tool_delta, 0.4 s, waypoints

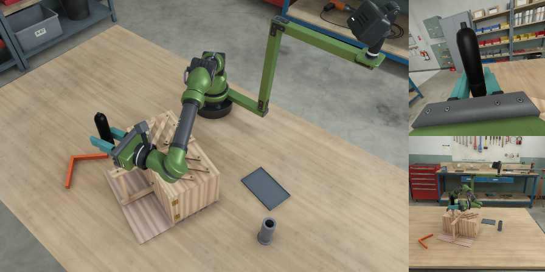R -272 655 566, -89 -1 47, 47 0 89, 34. Camera 1745, 0 76 65, 100 0 0

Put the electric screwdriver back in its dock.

R528504457526500501466
